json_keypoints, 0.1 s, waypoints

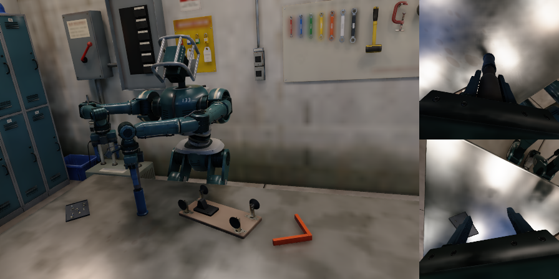R 429 -231 183, 0 0 -100, -58 81 0, 78. L 576 20 157, 0 0 -100, -86 -51 0, 36. Base. Camera 1489 745 677, -87 -37 -32, -36 93 -10
{"right": {"points": [429.2, -230.9, 302.7, 457.7, -270.3, 182.6, 400.6, -191.1, 182.8]}, "left": {"points": [576.6, 20.2, 276.9, 552.4, 5.7, 157.0, 600.5, 34.2, 156.8]}, "base": [0.0, 0.0, 0.000]}

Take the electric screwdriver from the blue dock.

{"right": {"points": [429.4, -230.5, 302.2, 467.2, -282.9, 182.1, 391.3, -177.8, 182.4]}, "left": {"points": [576.7, 20.5, 276.9, 568.0, 15.3, 156.9, 585.3, 25.3, 156.9]}, "base": [0.0, 0.6, 0.000]}
